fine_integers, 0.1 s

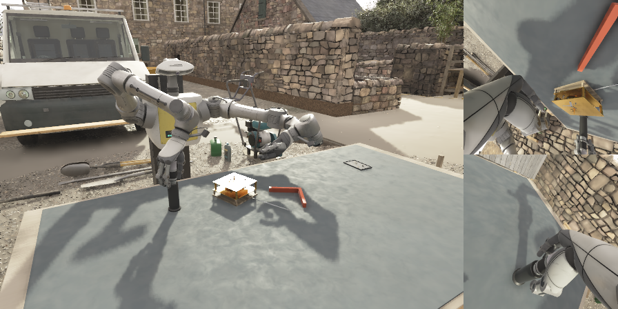R 700 -208 120, -8 1 -100, 51 -86 -5, 52, tips 13 17 134, 25 86 135, 7 86 135, -11 43 71. L 677 187 145, 3 -100 -9, 64 -5 77, 9, tips 16 -32 134, 16 -69 135, 7 -47 80, -11 -44 71. Base. Camera 1633 -456 549, -84 44 -33, 46 89 -1
69996,-20767,11950,-30000,-8247,1213,5227,1311,1726,13400,2528,8585,13548,663,8561,13532,-1094,4324,7126,67701,18693,14495,15758,5902,-4975,940,1558,-3246,13415,1629,-6891,13535,653,-4721,8013,-1086,-4369,7119,0,0,0

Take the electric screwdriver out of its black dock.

69973,-20761,11410,-30004,-8235,1259,4491,1392,2010,13400,2528,8085,13548,663,8061,13532,-1091,4328,7142,67769,18679,14470,15760,5908,-4980,921,1618,-3278,13459,1549,-6886,13577,652,-4712,7980,-1084,-4369,7127,-1,23,1
